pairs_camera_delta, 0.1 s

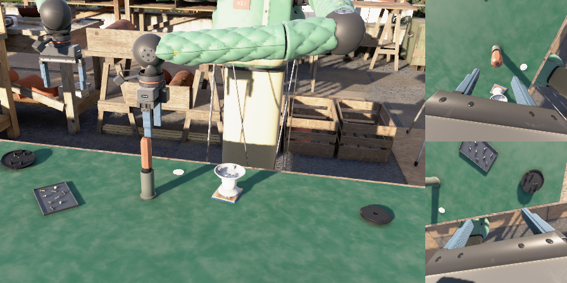R -454 -176 1259, -2 90 43, -99 -9 12, 106. L -164 -41 1125, -2 91 42, 19 -41 89, 70. Base. Camera 668, 3 -91 -42

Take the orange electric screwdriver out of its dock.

R: position x=-8 y=+2 z=+2 rotation rx=+0.0 ry=+1.6 rz=+1.2 | L: position x=+0 y=+0 z=+0 | base forward=+0 left=+0 turn_left=+0.0
